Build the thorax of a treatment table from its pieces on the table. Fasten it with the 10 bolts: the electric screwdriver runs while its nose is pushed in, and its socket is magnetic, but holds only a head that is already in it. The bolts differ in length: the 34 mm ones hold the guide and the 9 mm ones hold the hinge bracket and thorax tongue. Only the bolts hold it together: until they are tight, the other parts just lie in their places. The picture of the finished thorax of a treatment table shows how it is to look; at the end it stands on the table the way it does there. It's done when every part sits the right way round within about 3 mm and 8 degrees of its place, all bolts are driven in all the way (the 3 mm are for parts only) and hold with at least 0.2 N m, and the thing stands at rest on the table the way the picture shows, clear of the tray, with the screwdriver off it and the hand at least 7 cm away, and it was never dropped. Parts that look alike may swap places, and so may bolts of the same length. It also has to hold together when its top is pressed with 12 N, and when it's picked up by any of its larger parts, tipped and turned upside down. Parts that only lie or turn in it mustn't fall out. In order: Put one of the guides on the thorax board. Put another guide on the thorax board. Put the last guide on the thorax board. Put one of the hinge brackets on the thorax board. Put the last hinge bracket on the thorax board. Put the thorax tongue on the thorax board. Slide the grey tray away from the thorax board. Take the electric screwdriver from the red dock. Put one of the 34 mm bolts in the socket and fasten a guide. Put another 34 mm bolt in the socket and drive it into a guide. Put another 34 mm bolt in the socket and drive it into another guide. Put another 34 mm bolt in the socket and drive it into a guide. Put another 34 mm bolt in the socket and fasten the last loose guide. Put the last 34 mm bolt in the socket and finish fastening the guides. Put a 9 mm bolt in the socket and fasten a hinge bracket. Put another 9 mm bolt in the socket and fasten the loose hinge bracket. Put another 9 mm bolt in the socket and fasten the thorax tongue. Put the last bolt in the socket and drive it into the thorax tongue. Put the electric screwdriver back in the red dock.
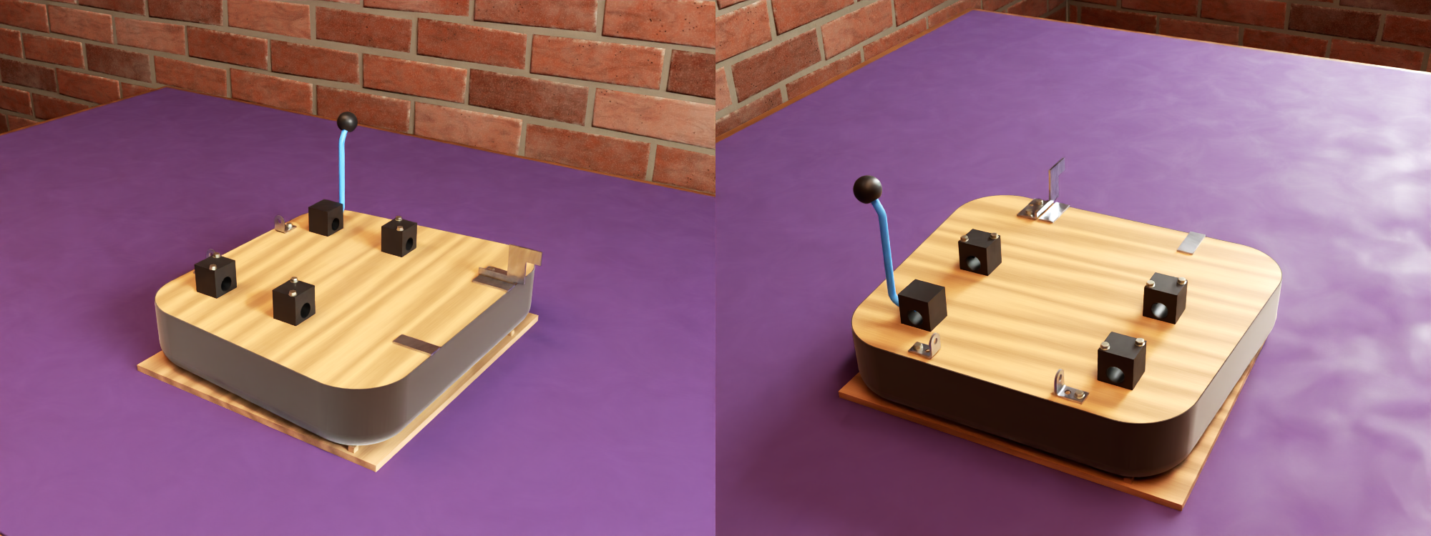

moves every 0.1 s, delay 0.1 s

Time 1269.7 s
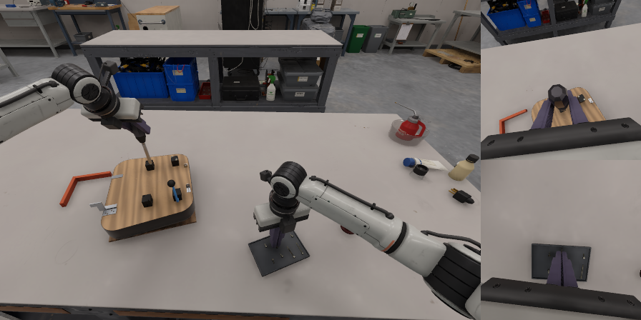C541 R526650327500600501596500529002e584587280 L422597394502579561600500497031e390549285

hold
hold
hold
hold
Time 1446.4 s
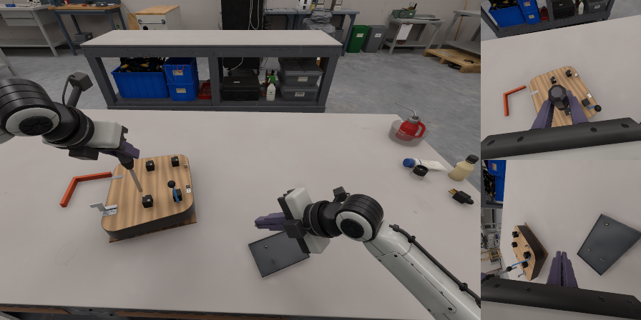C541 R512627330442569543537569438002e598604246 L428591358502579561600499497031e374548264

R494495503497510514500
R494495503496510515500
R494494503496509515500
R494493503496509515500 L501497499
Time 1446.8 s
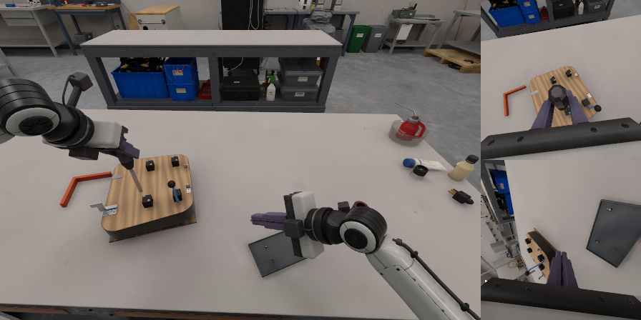C541 R509625331435558549511571430002e595608239 L428591358502579561600499497031e374548264

R495493503495508515500 L503493499
R495494503495508516500 L507482499500502500500
R494494503495508516500 L512470498499504500500e505488509
R494493503494507516500 L516463497498505501500
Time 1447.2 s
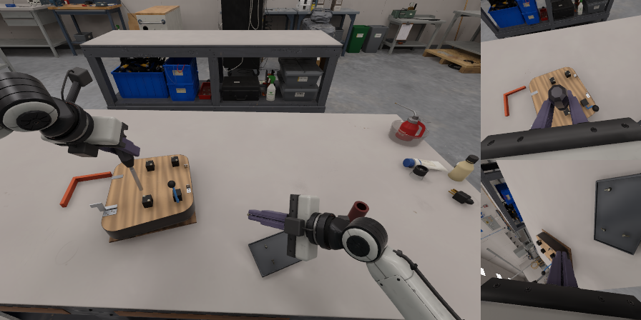C541 R507622333429546554485564425002e590611233 L430586357503580560600499495031e375545266

R495493503494506516500e494505493 L519460496498506501500
R495494503494505516500 L524465495498508500500
R496493503494505516500 L532473493498510500500e511488515
R496493503494505516500 L538482490499513501500
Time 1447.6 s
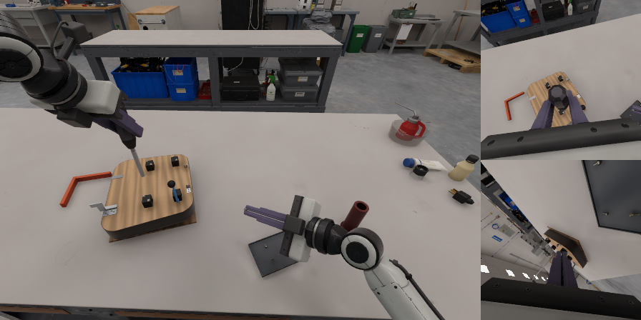C541 R504619334424533556464551422002e587613230 L440570355509582557599500484031e380539274

R495494503494505516500 L544491487499516501500
R495494503494504516500 L548497486498517500500
R496494502494503516500 L551499487498517499500
R496494502493502517500 L554499488500517499500e519498518
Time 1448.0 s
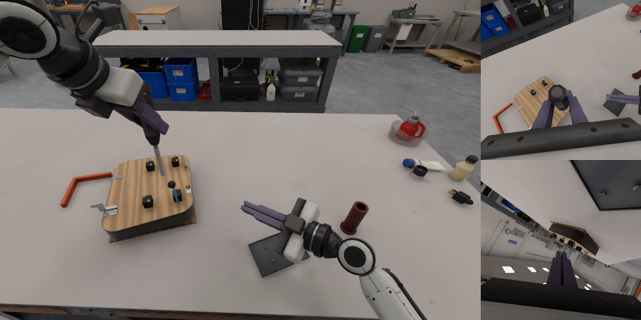C541 R502616336422519559448532421002e582615227 L460567350522583551592500461031e387539282

R496494503493502517500 L555500487500518499500
R495494503494502515500 L554500487501518499500
R495494502494501514500 L552500488502517498500
R496495501495501511500 L548502489502516497500
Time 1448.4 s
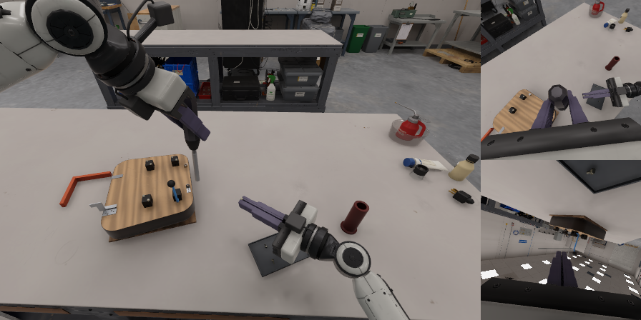C541 R500613337420506560441509420002e577616225 L485567344536582544578500438031e397538290

R498497501497500507500 L543505489502515497500
R499498500499500504500 L535508490502513498500
L524511493502509499500e508505505
L513510496501504499500
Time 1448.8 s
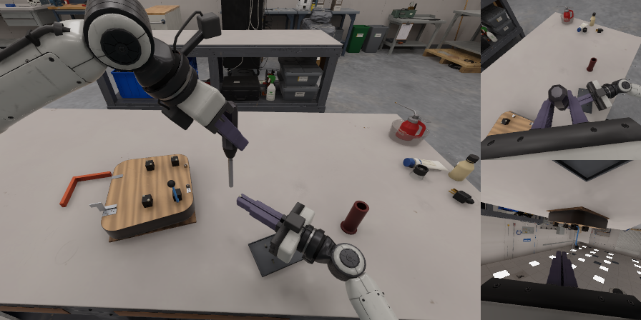C541 R500612337420500560440500420002e575617225 L502570340547580537563499422031e404541294

L505506499500502499500
L502503500
L500501500500500500500
hold
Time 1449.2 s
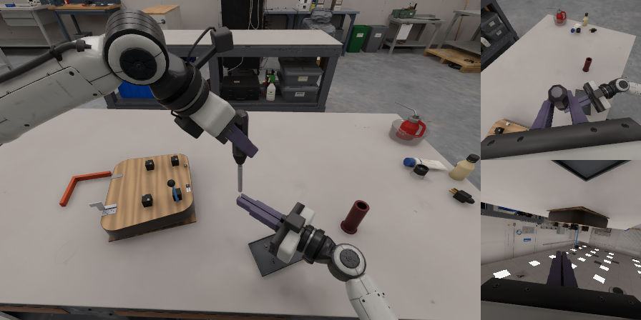C541 R500611337420500560440500420002e575617225 L505573340549579536561499421031e404542294

hold
L500499500
hold
R500500500500500500509
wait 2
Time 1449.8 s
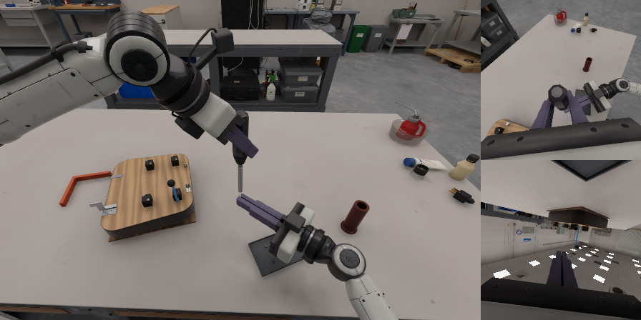C541 R500611337420500560440500420002e575617225 L505573340548580537561499421031e404542294

hold
hold
R500500500500500500509
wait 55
L500500500
L501505500
L501511501
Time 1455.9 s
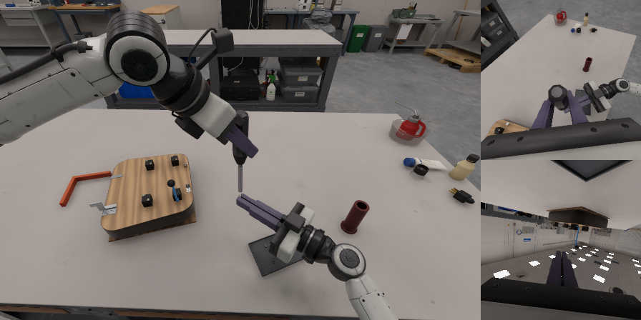C541 R500611337420500560440500420002e575617225 L505573340548579537561499421031e404543294

L501511501
R500499500 L500508500500501500500
L500504499500508500500
L500503498500515500500
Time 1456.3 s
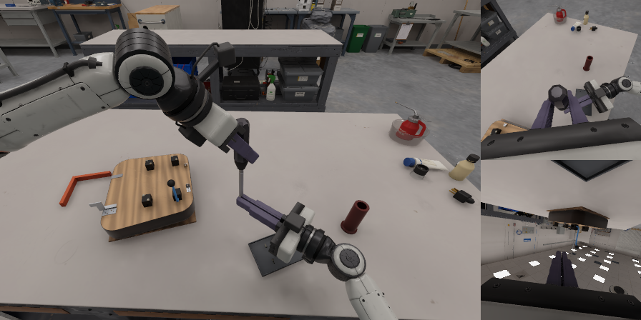C541 R500612337420501560440500420003e575617225 L505577340549579535559499419031e403545294

L500503498500517500500
L501502497500517500500
L501501497501518500500
L500501497501517500500
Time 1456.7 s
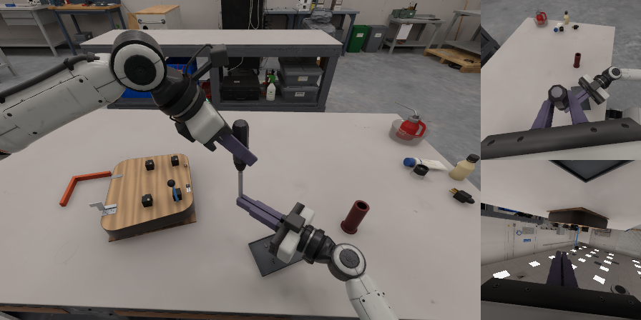C541 R500612337420501560440500420002e575617225 L506578339557579521536499407031e403547293

L499500499500510500500
hold
hold
L500501499
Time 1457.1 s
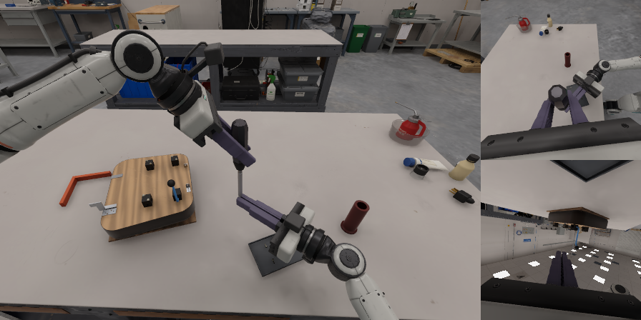C541 R500611337420501560440500420002e575617225 L506578339560579514524499403031e404548294

L500501498
L501501498
L501502499
L502502500
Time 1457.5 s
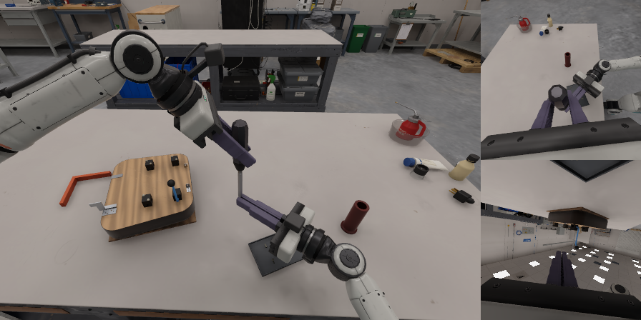C541 R500611337420501560440500420002e575617225 L506578338559579514524500403031e404548294

hold
L501501501
L500501501500500500500
L499501501500499500500
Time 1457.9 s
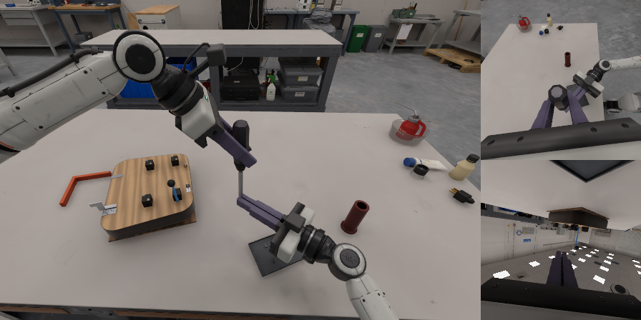C541 R500612337420501560440500420002e575617225 L506578338559580514524499403031e404548294

L499501501500492500500e495496498
Re497497499 L499501501501485500500
L499501502500482500500
L498502502499482500500
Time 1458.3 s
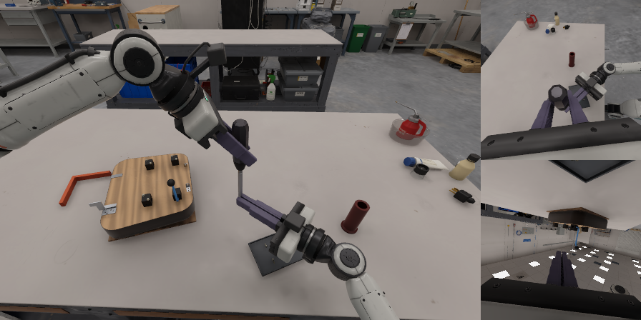C541 R500612337420501560440501420002e575617225 L506578339557579523538500408031e402546293

L498503503499482500500
L498501503500482500500
L498500502500482500500
L499501501499482500500
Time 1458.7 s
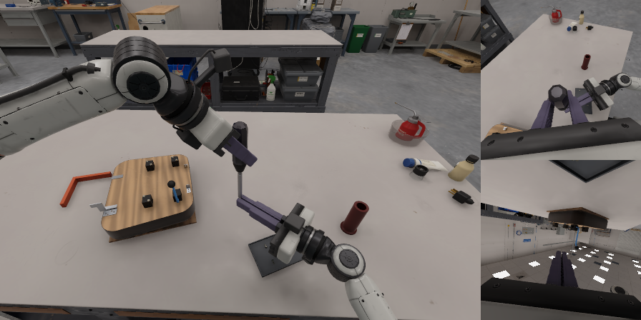C541 R500612337420501560440500420002e575617225 L505579341548579538562500422031e403544294

L499502502499482500500
L499501502500482500500
L498501501500482500500
L498501501499482500500
